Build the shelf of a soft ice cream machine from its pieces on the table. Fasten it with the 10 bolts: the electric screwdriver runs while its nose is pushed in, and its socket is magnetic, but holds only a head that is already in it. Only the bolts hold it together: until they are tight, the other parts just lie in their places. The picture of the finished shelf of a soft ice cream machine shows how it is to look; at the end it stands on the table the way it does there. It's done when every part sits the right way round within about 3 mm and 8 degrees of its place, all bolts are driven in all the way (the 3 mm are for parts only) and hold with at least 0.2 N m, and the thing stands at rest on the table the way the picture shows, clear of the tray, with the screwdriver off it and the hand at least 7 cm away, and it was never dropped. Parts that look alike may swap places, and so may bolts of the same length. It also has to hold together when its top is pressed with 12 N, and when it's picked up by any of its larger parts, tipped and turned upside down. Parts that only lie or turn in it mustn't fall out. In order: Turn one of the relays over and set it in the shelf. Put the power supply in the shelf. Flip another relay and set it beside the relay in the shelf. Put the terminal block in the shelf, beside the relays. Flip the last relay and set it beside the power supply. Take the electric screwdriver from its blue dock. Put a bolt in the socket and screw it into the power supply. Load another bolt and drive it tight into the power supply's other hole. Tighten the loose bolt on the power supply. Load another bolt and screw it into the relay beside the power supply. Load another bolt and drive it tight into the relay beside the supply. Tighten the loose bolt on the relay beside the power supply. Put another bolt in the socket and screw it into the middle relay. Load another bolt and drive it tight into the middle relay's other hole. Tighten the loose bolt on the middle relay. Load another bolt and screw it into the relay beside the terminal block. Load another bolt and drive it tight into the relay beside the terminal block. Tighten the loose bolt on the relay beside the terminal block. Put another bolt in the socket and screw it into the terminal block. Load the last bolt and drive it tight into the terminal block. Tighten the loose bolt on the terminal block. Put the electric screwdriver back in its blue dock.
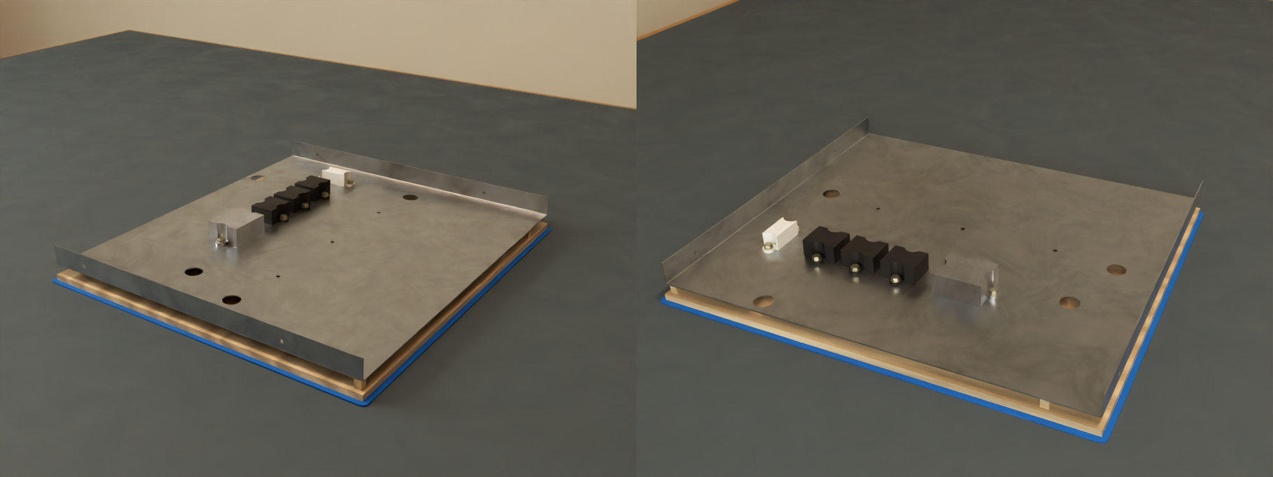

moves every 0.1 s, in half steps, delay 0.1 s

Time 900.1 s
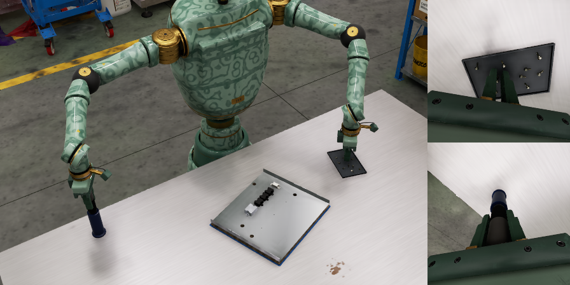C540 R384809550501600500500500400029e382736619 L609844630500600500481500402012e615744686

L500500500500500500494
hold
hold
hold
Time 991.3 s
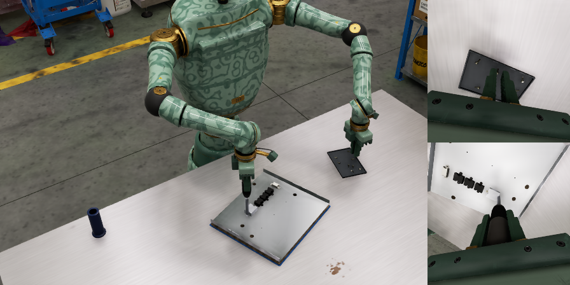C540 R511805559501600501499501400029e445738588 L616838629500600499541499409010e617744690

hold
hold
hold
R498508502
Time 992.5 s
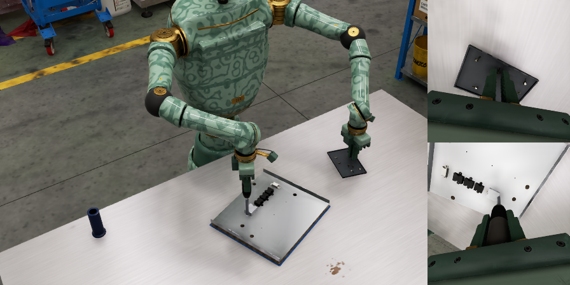C540 R511806560501600501499501400029e445738588 L614842628500600500547500412010e616747688

R498510500 L498510500
hold
L500502498
R498510500 L500500500500500500497
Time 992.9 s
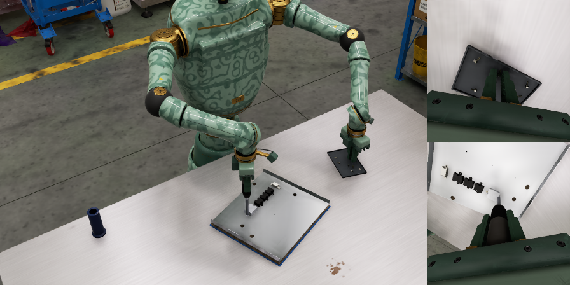C540 R511806560501600501499501400029e445738588 L614844628500600500548500412010e615748688

L500500500500500500508
hold
hold
R498510500 L498500500500500500497
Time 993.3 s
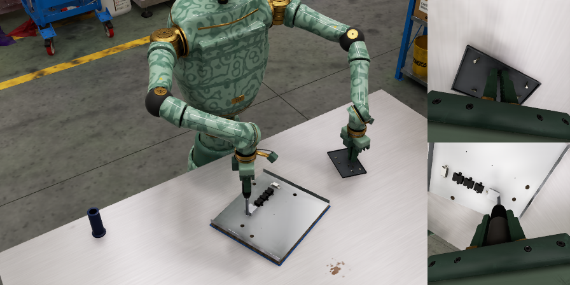C540 R511807560501600501499501400029e445738588 L614844628500600499548499412008e615749688

hold
hold
R498510500
hold
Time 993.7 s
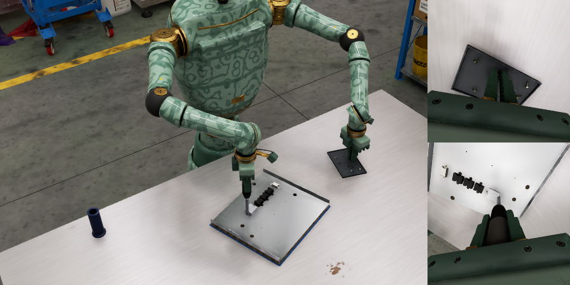C540 R511807560501600501499501400029e445738588 L614844628500600499548499412006e615749688

hold
R498510500
hold
hold
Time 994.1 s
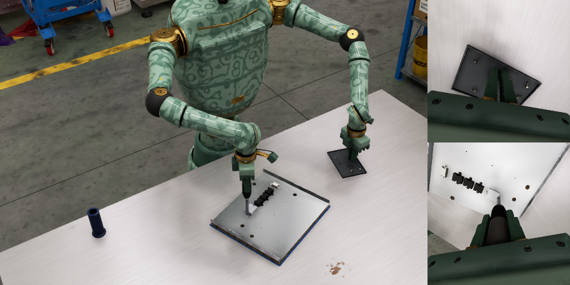C540 R511807560501600501499501400029e445738588 L614844628500600499548499412006e615749688

R498510500
hold
L500494500
L498484498
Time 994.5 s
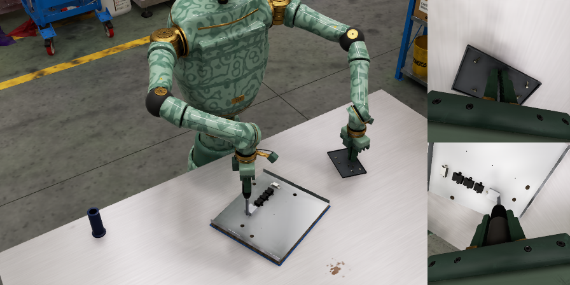C540 R511807560501600501500501400029e446738588 L614844628500600499548499412006e615749688

L488484495
L474494494
L472506494
L486512497
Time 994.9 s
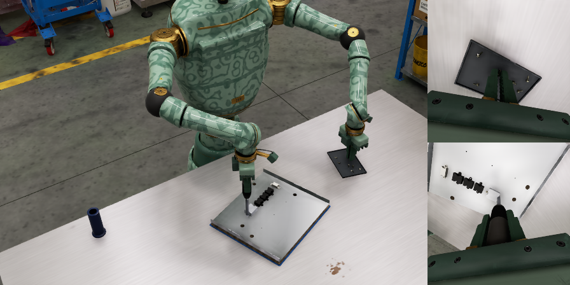C540 R511807560501600501499501400029e446738588 L611842627500600499548499412006e615747688

L498510500500500500504
L500504500
hold
hold
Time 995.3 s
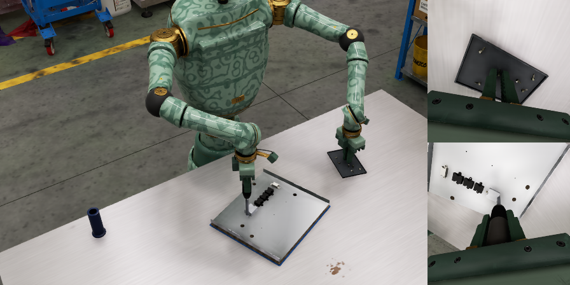C540 R511807560501600501499501400029e446738588 L609844627500600499548499412010e614748687

hold
hold
L502494500
L502482500
L508476505
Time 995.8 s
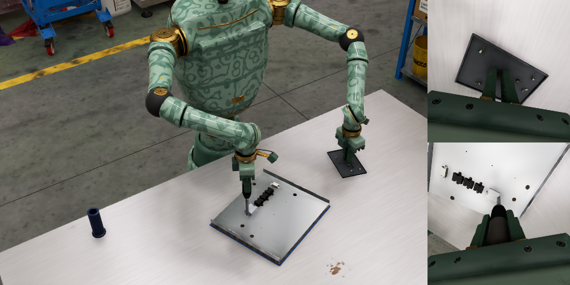C540 R511807560501600501499501400029e446738588 L609843627500600499548499412010e615748687

L517480509
L517488509
L510494503
hold
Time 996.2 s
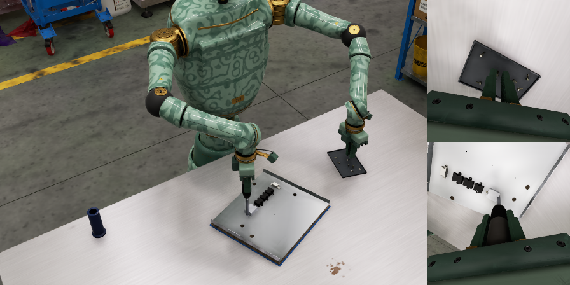C540 R511807560501600501499501400029e446739588 L612839628500600499548499412010e617745689

hold
hold
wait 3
R498506500
R498492500
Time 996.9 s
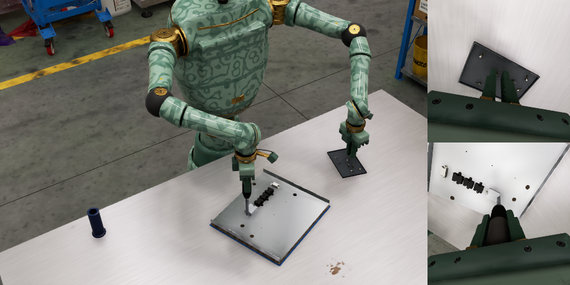C540 R511807560501600501499501400029e446739588 L612839628500600499548499412010e617745689

R498476502
R500464504
R507456512
R522474528
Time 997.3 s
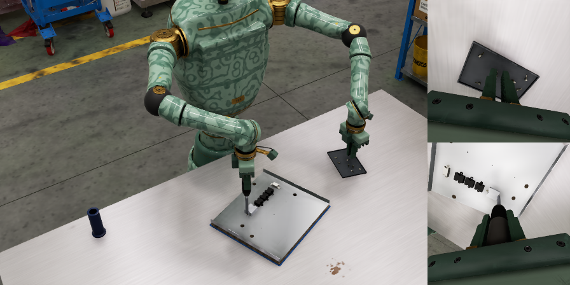C540 R511802560501600501499501400029e445736588 L612839628500600500548499412010e617745689

R534494536 L500500502
R530502534
R518502525
R509500515
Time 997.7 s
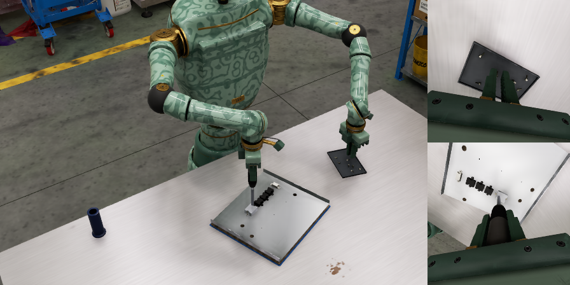C540 R517800566500600501499501400029e448735588 L613839628500600500548499412010e617745689

R502500504
hold
hold
hold
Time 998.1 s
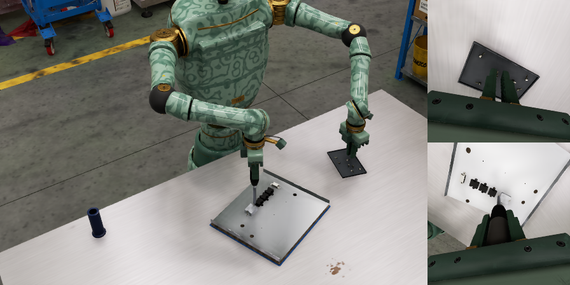C540 R518800568501600501499501400029e449735588 L612839628500600499548499412010e617745689

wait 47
R498502500
R498504500
R500506502
R500506502
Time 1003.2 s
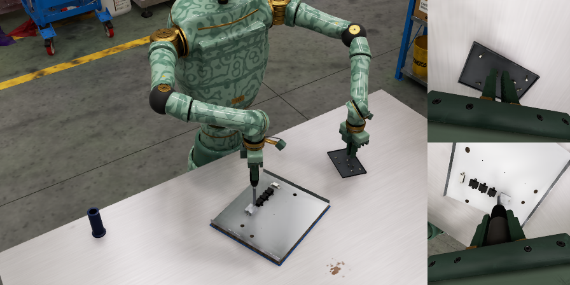C540 R518801568501600501499501400029e449736588 L612839628500600500548499412010e617745689

R500508502
R500508502
R500506500
R498504500
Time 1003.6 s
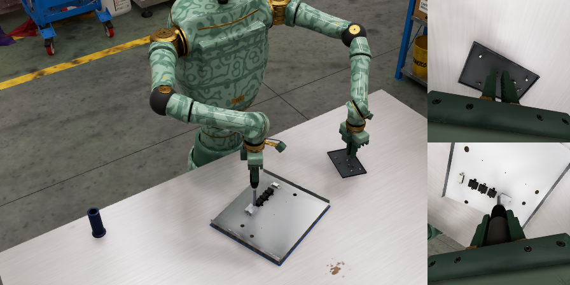C540 R518804568500600501499501400029e449737588 L612839628500600500548499412010e617745689

R498504502
hold
R500500500
hold
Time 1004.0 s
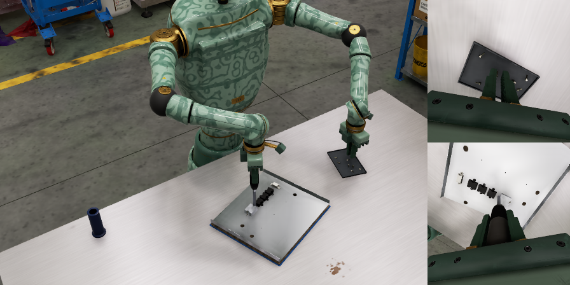C540 R518805568501600501499501400029e449738588 L612839628500600499548499412010e617745689

hold
hold
hold
hold
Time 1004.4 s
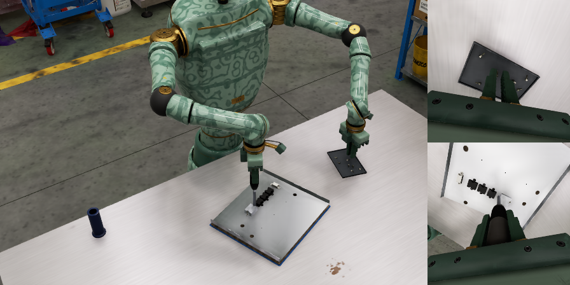C540 R518805568500600501499501400029e449738588 L612839628500600499548499412010e617745689

hold
hold
hold
hold
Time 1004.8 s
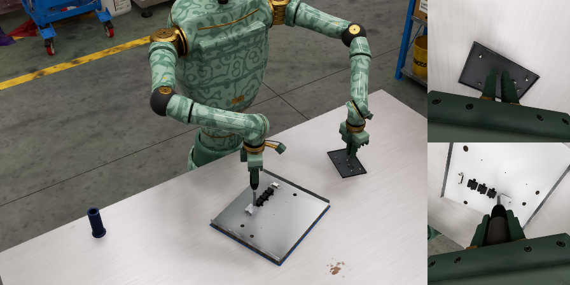C540 R518805568500600501499501400029e449738588 L612839628500600499548499412010e617745689

hold
hold
hold
hold
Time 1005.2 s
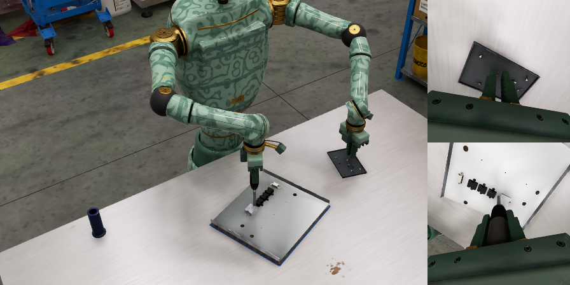C540 R518805568500600501499501400029e449738588 L612839628500600499548499412010e617745689

hold
hold
hold
hold
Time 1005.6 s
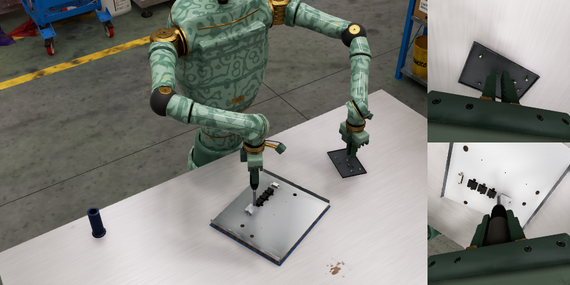C540 R518805568500600501499501400029e449738588 L612839628500600499548499412010e617745689

hold
hold
hold
hold
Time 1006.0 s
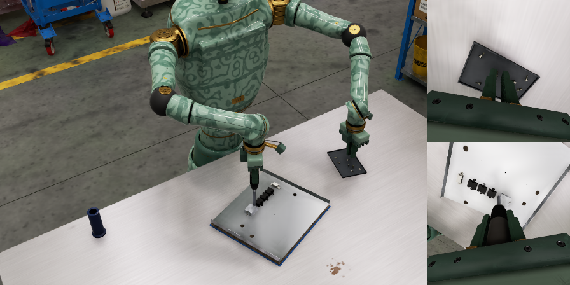C540 R518805568500600501499501400029e449738588 L612839628500600499548499412010e617745689

hold
hold
hold
hold
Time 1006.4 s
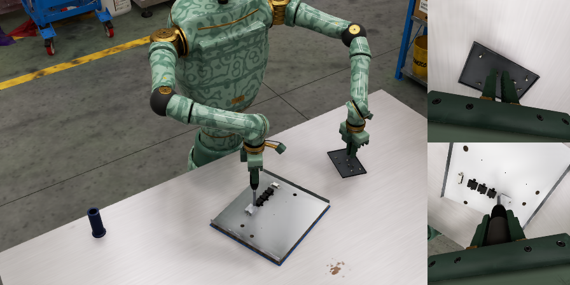C540 R518805568500600501499501400029e449738588 L612839628500600499548499412010e617745689

hold
hold
R498502500
R498504500
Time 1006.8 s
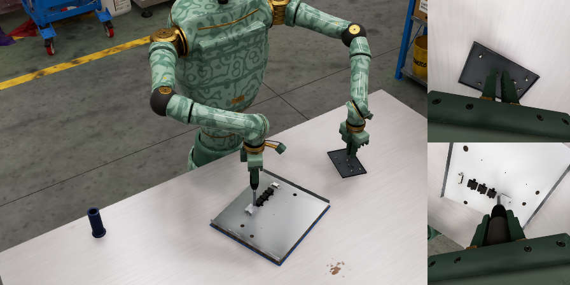C540 R518805568500600501499501400029e449738588 L612839628500600499548499412010e617745689

R498506500
R500508500
hold
hold
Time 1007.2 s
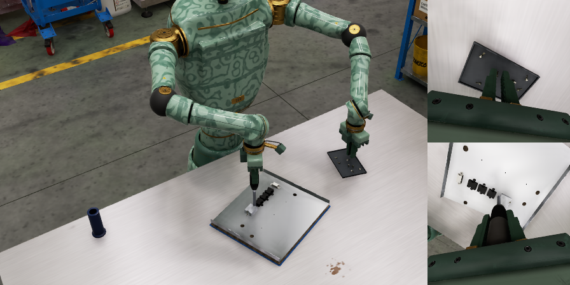C540 R518805568501600501499501400029e449738588 L612839628500600499548499412010e617745689

hold
R498504500
hold
hold
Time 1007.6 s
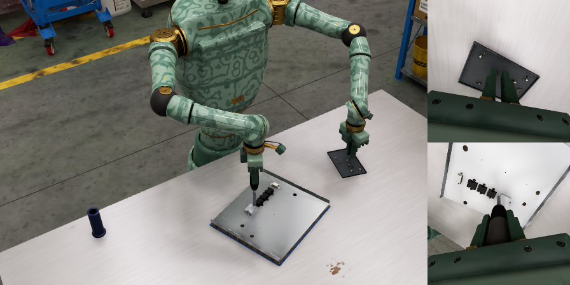C540 R518806568501600501499501400029e449738588 L612839628500600499548499412010e617745689

R500506500
R500508500 L500504500
R498508500 L500512502
R498508500498500500500 L498516502502500500500
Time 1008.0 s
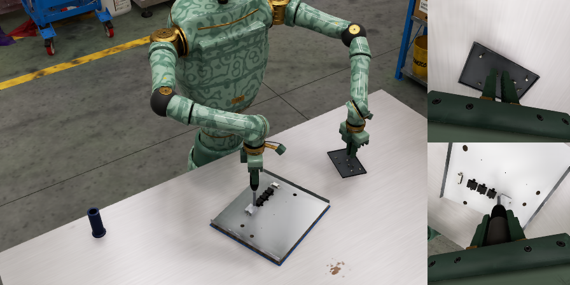C540 R518806568500600501499501400029e449738588 L612839628500600499548499412010e617745689

L498516500
R498508500 L498512500
R498510500 L500510500
L500506500
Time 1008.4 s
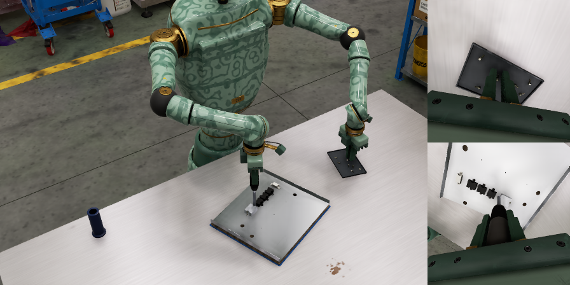C540 R518806568501600501499501400029e449738588 L612843629500600500548500412010e616747688

L498504500
L498504498500500500503
R500510500
L500500500500500500495
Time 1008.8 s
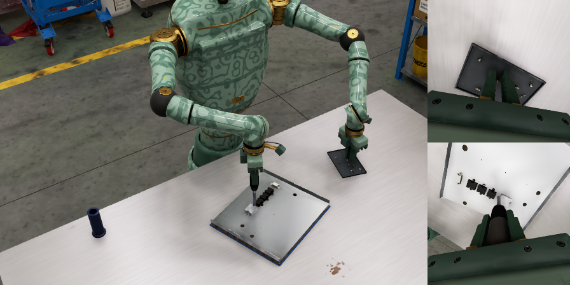C540 R518806568501600501499501400029e449739588 L612844629500600500548500412013e615748688

hold
hold
hold
hold
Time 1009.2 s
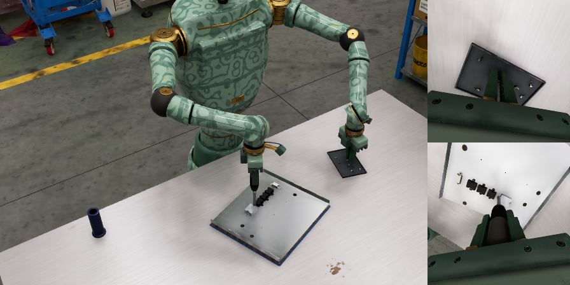C540 R518807568500600500499500400029e450739588 L612844629500600500548500412006e615748688

R498510498
hold
L500500500500500500503
L500500500500500500494
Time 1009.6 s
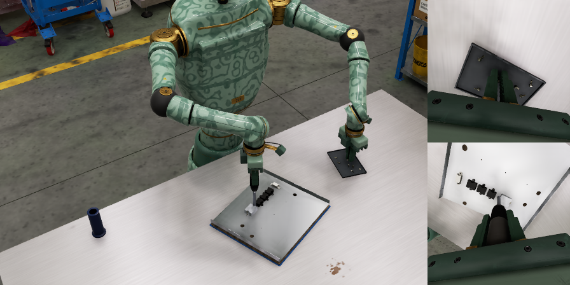C540 R518807568500600501499501400029e449739588 L612844629500600500548500412006e615748688

L500500498
hold
hold
hold
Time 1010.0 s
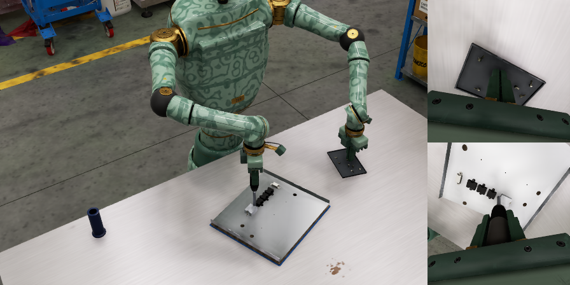C540 R518807568500600501499501400029e449739588 L612844629500600500548500412002e615748688

hold
hold
hold
hold
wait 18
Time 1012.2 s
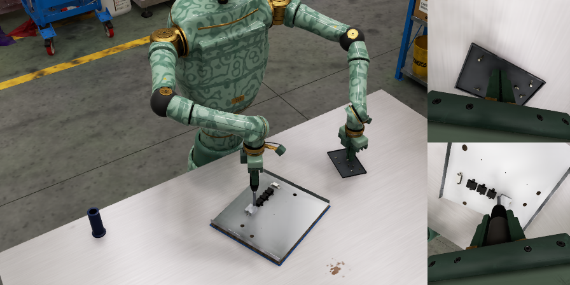C540 R518807568500600501499501400029e449739588 L612844629500600500548500412002e615748688

hold
hold
hold
hold
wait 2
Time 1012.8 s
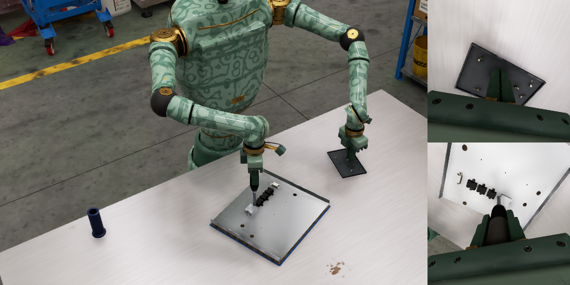C540 R518807568500600501499501400029e449739588 L612844629500600500548500412002e615748688

hold
hold
hold
hold
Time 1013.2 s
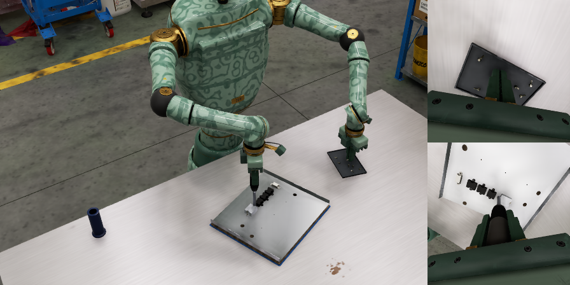C540 R518807568500600501499501400029e449739588 L612844629500600500548500412002e615748688

hold
hold
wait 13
R498508500
R498496500 L500490500
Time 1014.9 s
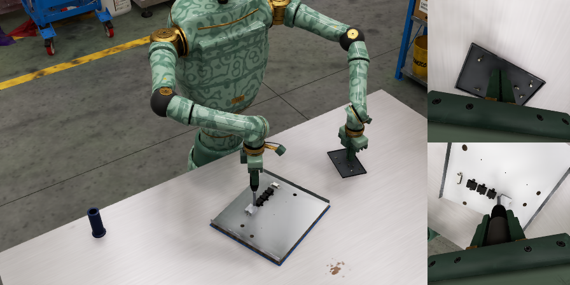C540 R518807568500600501499501400029e449739588 L612844629500600500548500412002e615748688

R498482500 L500480500498500502500
R500464500 L498474500491500517500
R506442504500500500500 L494472498480498537500
R532446524502500494500 L496478498473498548500
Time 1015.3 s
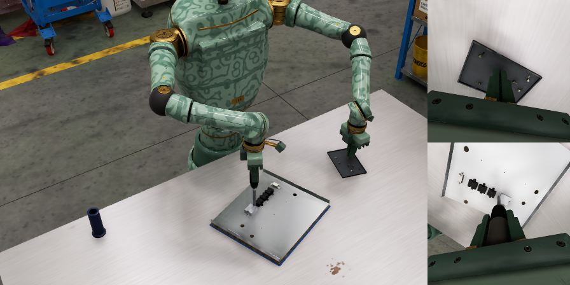C540 R518801567501600500499500400029e449737588 L612840628491600495548500412002e617747691

R565462544507500486500 L500486496471498550500
R585472556511498483500 L498490494471498552500
R588478560513500481500 L494486494468498554500
R588482562511500479500 L492480493473498542500
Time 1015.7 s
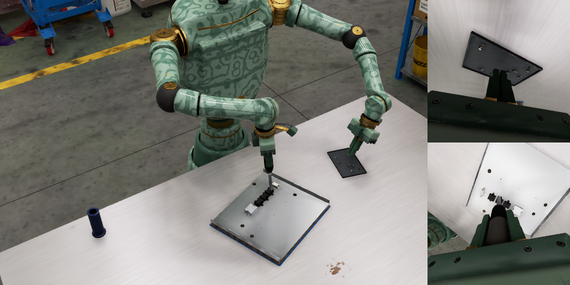C540 R532794577511599507500507400029e454734588 L611837627455586475549501413002e620754702

R590486562512500477500 L490480493484498525500
R588488560511500479500 L492486497493500512500
R586492558511500479500
R588498560511500479500 L500500502500500502500
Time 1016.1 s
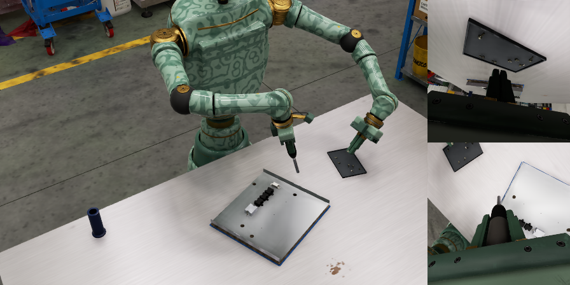C540 R552791590526595515502515401029e465738590 L609833625442574466550500413002e619759705

R586504560511500479500
R586508560511500479500
R586510560512500477500
R586514558511500479500
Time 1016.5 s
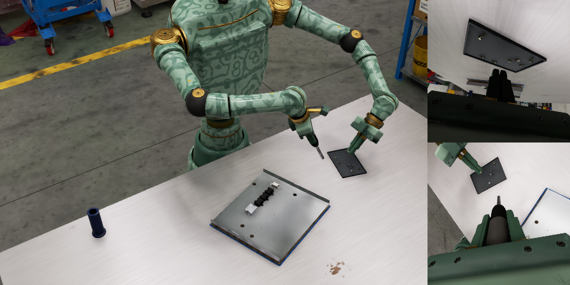C540 R571793603540589523505523403029e476745595 L609833626441574467550500413002e619759705

R581518553511502483500
R560522540507502488500
R535524522
R513514509500500496500 L498498500
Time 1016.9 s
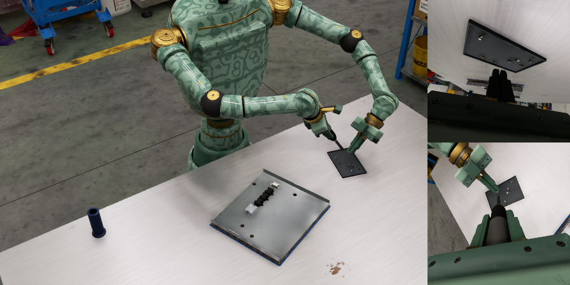C540 R587797613549582529507529405029e487752603 L610833626441574467550500413002e619759704

R502504502
hold
hold
hold
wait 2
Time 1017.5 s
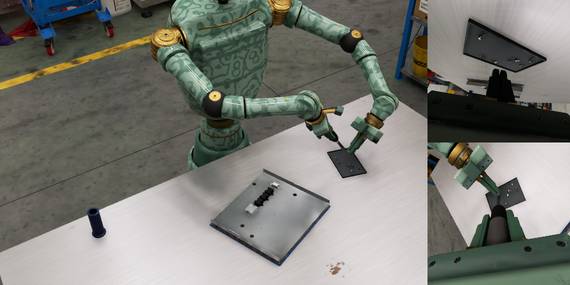C540 R588799613550582529507529405029e488754604 L609833625441574467550500413002e619759704

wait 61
L496496500
L490494497
L486492497
L486492497
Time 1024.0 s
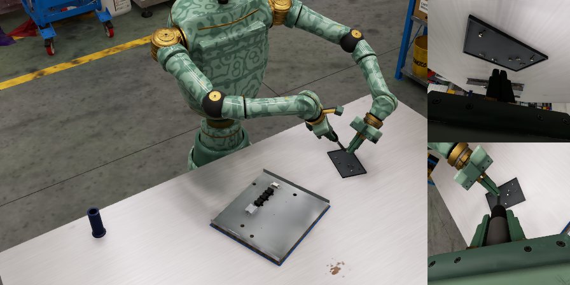C540 R588799613550582529507529405029e488754604 L608833625442574467550500413002e619759705

L490492497
L494492498
L496494498498500500500
L498496500
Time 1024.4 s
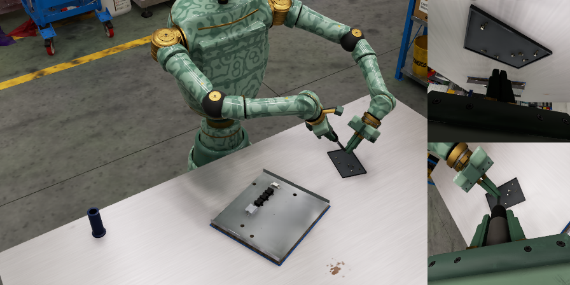C540 R588799613550582529507529405029e488754604 L606831624442574466550500413002e620758705

L498496500
L498496500
hold
hold
hold
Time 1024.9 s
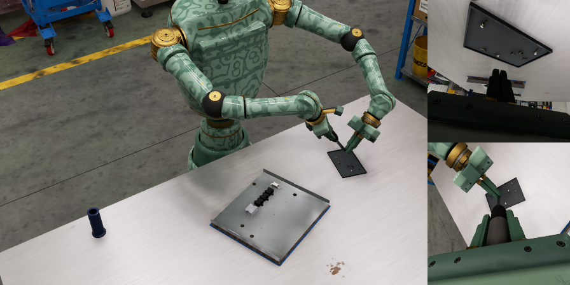C540 R588799613550582528507529404029e488754604 L606831624442574466550499413002e620758705

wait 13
L498496500
L496492500
L494490500
L492490497
hold
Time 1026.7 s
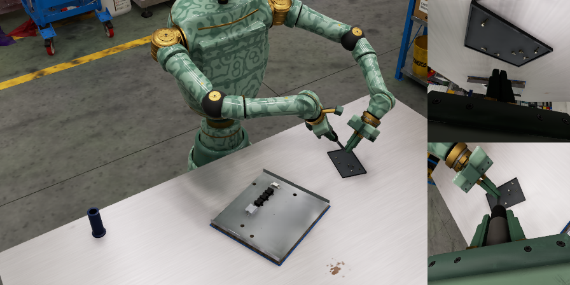C540 R588798613550582529508529405029e488753604 L606830624442574466550499413002e620758706

L492490495
hold
hold
L496496500
